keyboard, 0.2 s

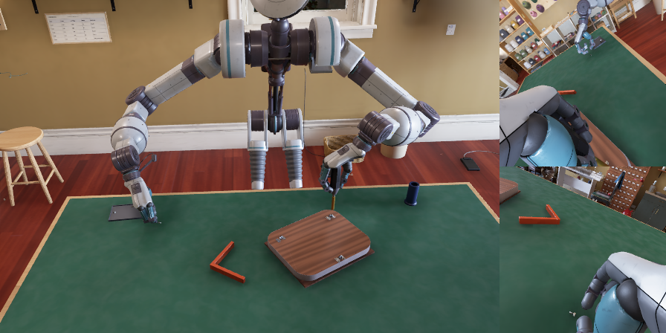R -392 1011 1248, 22 97 7, 21 3 -98, 3, tips 24 41 133, 27 75 135, 9 54 93. L 281 858 1223, 0 100 -4, 98 1 21, 21, tips 25 -38 153, 34 -78 154, 8 -81 155. Base. Camera 1795, -1 53 85, 100 3 0

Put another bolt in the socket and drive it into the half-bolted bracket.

R> d2 f1 s1 e1 L> x15
